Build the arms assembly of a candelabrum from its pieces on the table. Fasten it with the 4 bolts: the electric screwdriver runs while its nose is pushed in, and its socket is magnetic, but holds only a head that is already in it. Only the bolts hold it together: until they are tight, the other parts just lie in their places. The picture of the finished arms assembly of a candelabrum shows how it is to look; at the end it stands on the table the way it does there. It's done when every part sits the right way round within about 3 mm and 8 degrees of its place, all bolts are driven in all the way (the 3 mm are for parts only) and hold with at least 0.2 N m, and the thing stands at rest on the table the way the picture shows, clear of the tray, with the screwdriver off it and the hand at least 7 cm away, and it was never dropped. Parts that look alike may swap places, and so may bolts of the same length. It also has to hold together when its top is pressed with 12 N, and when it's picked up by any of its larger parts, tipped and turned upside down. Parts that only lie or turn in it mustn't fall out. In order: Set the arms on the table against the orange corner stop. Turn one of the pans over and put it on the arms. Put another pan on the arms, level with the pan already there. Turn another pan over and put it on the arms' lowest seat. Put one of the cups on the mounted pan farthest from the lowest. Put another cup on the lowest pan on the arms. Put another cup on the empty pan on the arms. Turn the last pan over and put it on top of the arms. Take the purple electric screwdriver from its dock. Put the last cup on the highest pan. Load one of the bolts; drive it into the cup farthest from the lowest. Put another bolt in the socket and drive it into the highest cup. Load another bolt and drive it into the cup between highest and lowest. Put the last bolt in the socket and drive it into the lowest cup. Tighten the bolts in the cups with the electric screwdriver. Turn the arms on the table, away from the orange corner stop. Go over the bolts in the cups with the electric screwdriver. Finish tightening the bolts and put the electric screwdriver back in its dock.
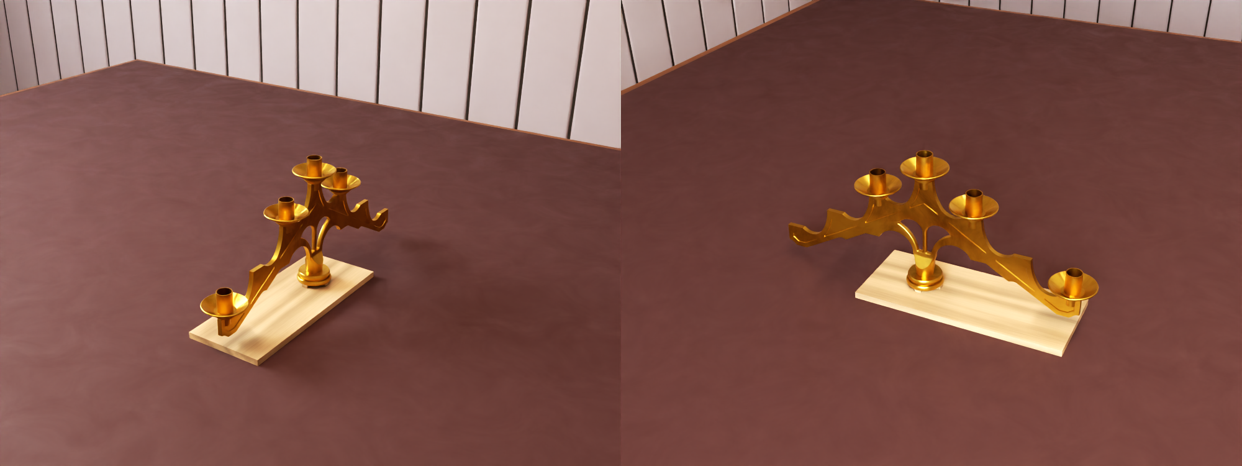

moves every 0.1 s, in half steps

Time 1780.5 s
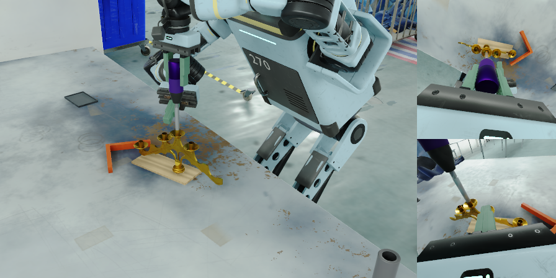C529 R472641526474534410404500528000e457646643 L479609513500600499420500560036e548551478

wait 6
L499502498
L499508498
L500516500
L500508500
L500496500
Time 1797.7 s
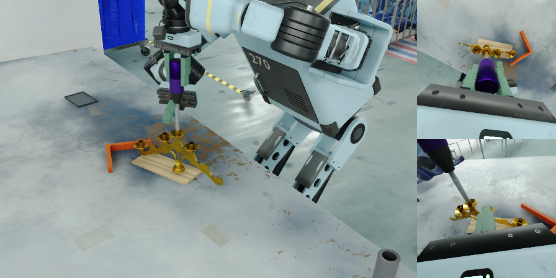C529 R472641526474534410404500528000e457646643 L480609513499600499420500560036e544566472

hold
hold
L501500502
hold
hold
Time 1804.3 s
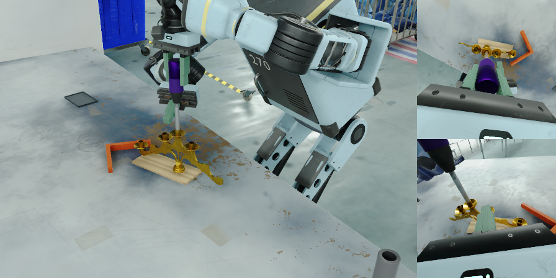C529 R472641526474534410404500528000e457646643 L479609514500600498420501560036e541572472

hold
hold
hold
hold
hold
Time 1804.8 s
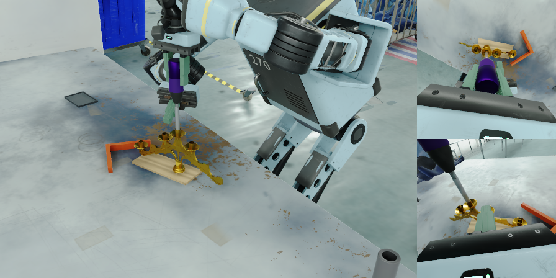C529 R472641526474534410404500528000e457646643 L479609514500600498420501560036e541572472

hold
hold
hold
hold
hold
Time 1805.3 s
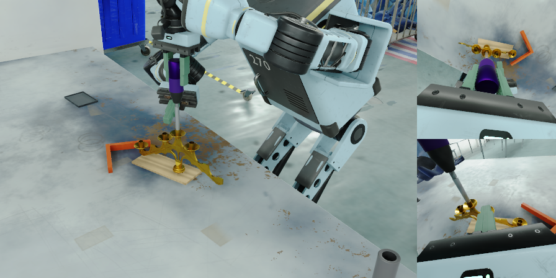C529 R472641526474534410404500528000e457646643 L479609514500600498420501560036e541572472

hold
hold
hold
hold
hold
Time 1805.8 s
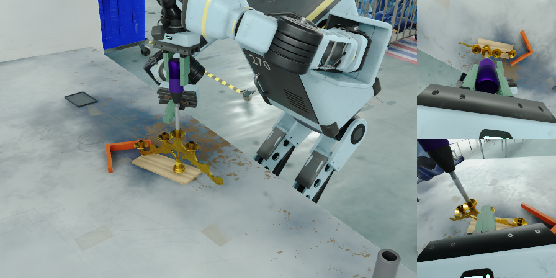C529 R472641526474534410404500528000e457646643 L479609514500600498420501560036e541572472

hold
hold
hold
hold
hold
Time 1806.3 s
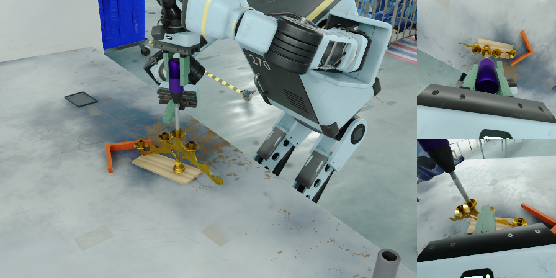C529 R472641526474534410404500528000e457646643 L479609514500600498420501560036e541572472

hold
L501500497
L504502492
L502508493
L501514497
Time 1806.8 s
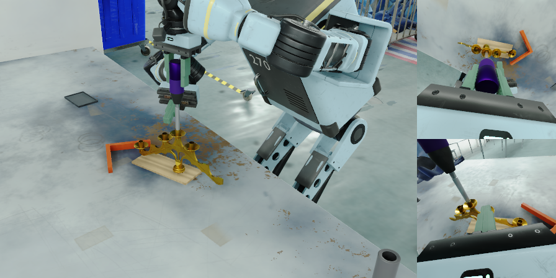C529 R472640526474534410404500528000e457646643 L480609513499600500420499560036e543573471

L499506498
L501496497
L501496497
hold
hold
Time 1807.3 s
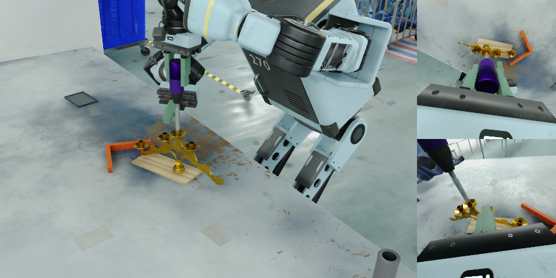C529 R472641526474534410404500528000e457646643 L480609513499600500420499560036e543572471

hold
Le484538501
hold
hold
hold
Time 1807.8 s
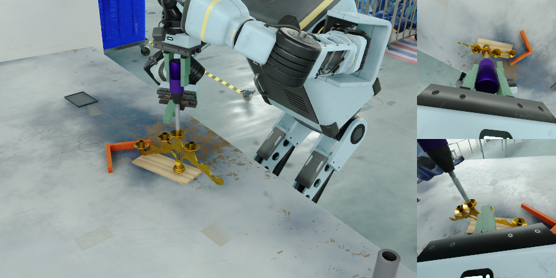C529 R472641526474534410404500528000e457646643 L480609513499600500420499560036e541577470

hold
hold
hold
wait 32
L498500501
L496500501
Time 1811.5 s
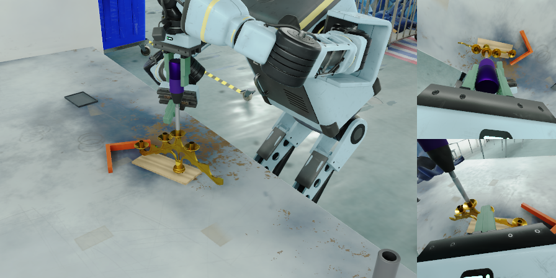C529 R472641526474534410404500528000e457646643 L480609513499600500420500560036e540577471

L496500501
hold
L498500501
hold
Le497512499
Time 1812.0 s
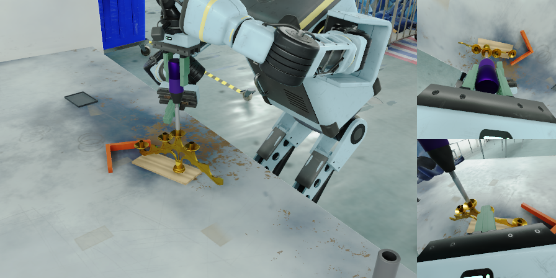C529 R472641526474534410404500528000e457646643 L479609513500600499420501560036e540577471

hold
hold
hold
hold
hold
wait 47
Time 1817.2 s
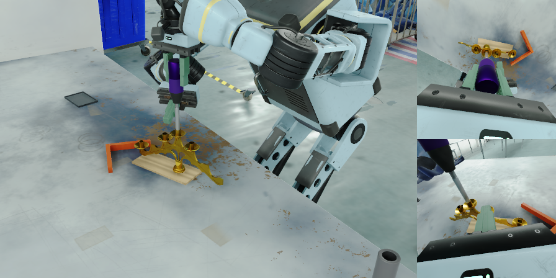C529 R472641526474534410404500528000e457646643 L479609513500600499420501560036e539579471

Le508486497
Le514464497
Re499502498 Le519452500
Le520448502
Le521448506
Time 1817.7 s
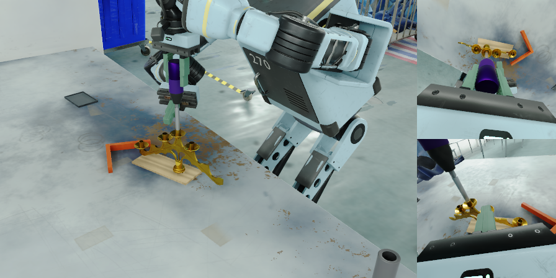C529 R472641526474534410404500528000e457646643 L479609513500600499420501560036e542569472

Le520446510
Le519450513
Le518448515
Le516452516
Le510468511
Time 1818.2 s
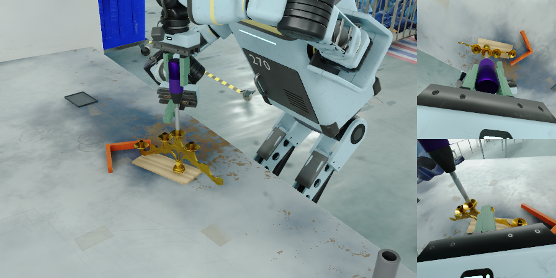C529 R472640526474534410404500528000e457646643 L479609513500600499420501560036e547555476

hold
hold
hold
hold
hold
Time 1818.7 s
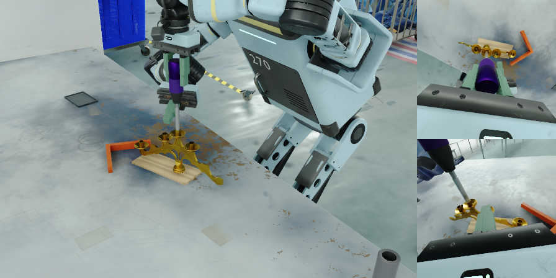C529 R472641526474534410404500528000e457646643 L479609513500600499420501560036e547554476

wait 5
L497500497
L495504497
L495512497
L497514499
L497502499
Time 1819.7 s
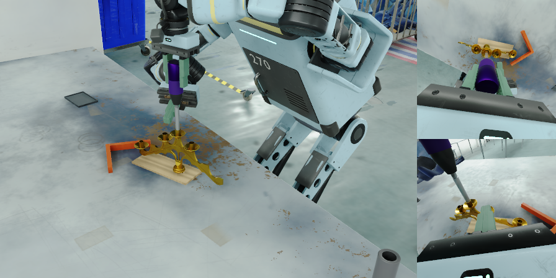C529 R472640526474534410404500528000e457646643 L479610513501600500420501560036e547555476

L497494499
hold
hold
hold
hold
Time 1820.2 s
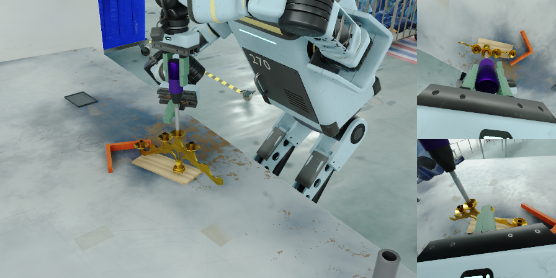C529 R472641526474534410404500528000e457646643 L479609513501600500420501560036e547554476

Le484558478
hold
L497500497
hold
hold
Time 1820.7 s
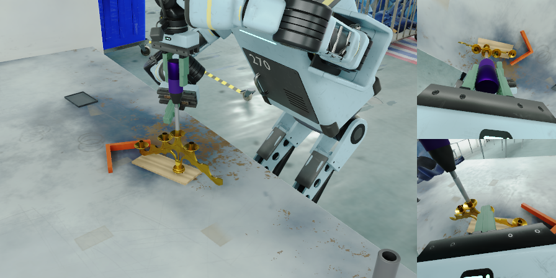C529 R472640526474534410404500528000e457646643 L479609513501600500420501560036e545562473

hold
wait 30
L498500501
L497500505
L497504505
L497512505
